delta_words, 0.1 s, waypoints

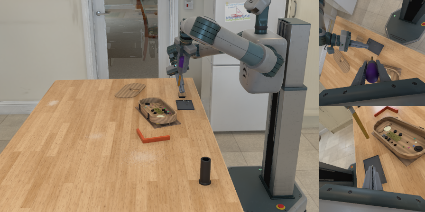R 125 718 2094, 17 78 -60, -87 40 28, 2. L 114 546 1959, -9 92 37, 58 35 -73, 34. Base. Camera 1562, 0 36 93, 100 1 0

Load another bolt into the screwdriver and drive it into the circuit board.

R left 1 up 4 tipnear 8 ccw 15 tipleft 11 open 1 L right 27 up 2 away 20 tipaway 6 ccw 1 tipleft 1 close 6 B500499500
